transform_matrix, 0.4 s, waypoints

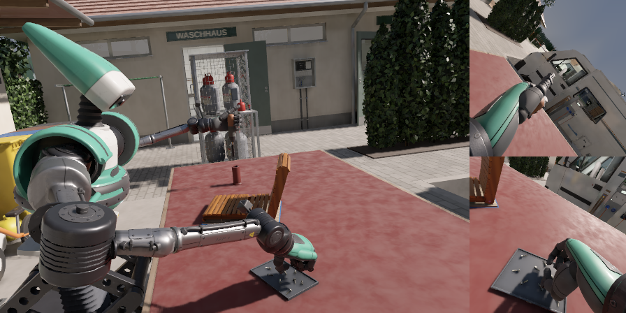R 552 -251 25, -7 31 -95, 93 37 5, 0, tips 17 36 106, 19 58 108, 7 43 74, -10 40 66, -21 39 60. L 572 498 316, 70 -71 1, -71 -70 0, 0, tips 67 -95 79, 22 -52 84, 5 -50 84, -12 -47 82, -30 -55 81. Base. Camera 361 -936 481, 11 97 -22, 99 -14 -9
right matrix: -0.366 0.928 -0.069 0.552 0.877 0.369 0.309 -0.251 0.312 0.053 -0.949 0.025; gripper: 0.000; thumb: 0.017 0.036 0.106; index: 0.019 0.058 0.108; middle: 0.007 0.043 0.074; ring: -0.010 0.040 0.066; little: -0.021 0.039 0.060
left matrix: -0.003 -0.711 0.703 0.572 0.004 -0.703 -0.711 0.498 1.000 0.000 0.005 0.316; gripper: 0.000; thumb: 0.067 -0.095 0.079; index: 0.022 -0.052 0.084; middle: 0.005 -0.050 0.084; ring: -0.012 -0.047 0.082; little: -0.030 -0.055 0.081
base: 0.000 0.000 0.000

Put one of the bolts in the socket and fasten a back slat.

right matrix: -0.388 0.919 -0.076 0.546 0.867 0.392 0.307 -0.236 0.312 0.053 -0.949 0.009; ring: -0.010 0.041 0.065; little: -0.021 0.039 0.059
left matrix: -0.001 -0.711 0.703 0.571 0.000 -0.703 -0.711 0.497 1.000 -0.001 0.000 0.316; thumb: 0.065 -0.096 0.079; index: 0.022 -0.051 0.081; middle: 0.005 -0.050 0.081; ring: -0.012 -0.047 0.079
